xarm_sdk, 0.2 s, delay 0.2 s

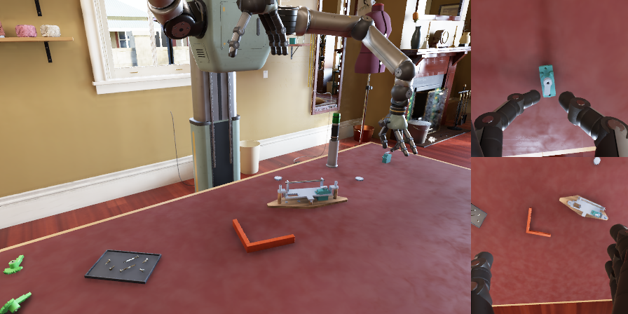R 453 -173 1240, 0 0 -100, 0 100 0, 126, tips 0 -75 145, 23 74 147, 0 74 147, -23 74 147. L 435 539 831, -7 1 -100, -99 14 7, 20, tips 0 20 145, 23 -101 131, 0 -18 147, -23 -102 129. Base. Camera 1123 -669 1256, -79 50 -35, 54 84 -2
right.set_servo_cartesian([452.6, -172.9, 1240.5, -179.8, -0.2, 179.9])
right.set_gripper_position(850)
right.move_thumb(0.0, -75.3, 145.1)
right.move_index(23.0, 73.7, 146.7)
right.move_middle(0.0, 73.7, 146.7)
right.move_ring(-23.0, 73.7, 146.7)
left.set_servo_cartesian([434.6, 539.3, 830.6, 175.9, 0.0, -98.2])
left.set_gripper_position(136)
left.move_thumb(0.0, 19.8, 145.0)
left.move_index(23.0, -100.8, 130.8)
left.move_middle(0.0, -18.1, 146.8)
left.move_ring(-23.0, -102.4, 129.0)
base.move(0.0, 0.0, 0.0)

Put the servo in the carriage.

right.set_servo_cartesian([452.6, -172.7, 1240.5, -179.8, -0.2, 179.9])
right.move_index(23.0, 73.6, 146.7)
right.move_middle(0.0, 73.6, 146.8)
right.move_ring(-23.0, 73.6, 146.8)
left.set_servo_cartesian([436.0, 540.2, 827.0, 175.9, 0.0, -98.3])
left.set_gripper_position(138)
left.move_thumb(0.0, 20.0, 145.0)
left.move_index(23.0, -103.1, 128.6)
left.move_middle(0.0, -17.8, 146.9)
left.move_ring(-23.0, -102.5, 129.2)
base.move(0.0, 0.1, 0.0)
